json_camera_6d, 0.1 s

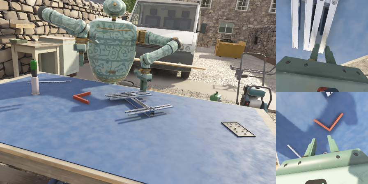R -342 -171 1228, -9 95 31, 20 32 -93, 38. L 34 -15 1394, -11 95 30, -53 -31 79, 22. Base. Camera 457, 9 -95 -31
{"right": {"position": [-0.342, -0.171, 1.228], "rotation": [0.975, 0.018, 0.220, 0.203, 0.317, -0.927], "gripper": 0.038}, "left": {"position": [0.034, -0.015, 1.394], "rotation": [-0.842, 0.073, -0.535, -0.529, -0.309, 0.791], "gripper": 0.022}, "base": [0.000, 0.000, 0.000]}

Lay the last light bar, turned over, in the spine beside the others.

{"right": {"position": [-0.342, -0.171, 1.228], "rotation": [0.975, 0.018, 0.220, 0.203, 0.317, -0.927], "gripper": 0.038}, "left": {"position": [0.037, -0.035, 1.388], "rotation": [-0.842, 0.073, -0.535, -0.529, -0.309, 0.791], "gripper": 0.022}, "base": [0.000, 0.000, 0.000]}
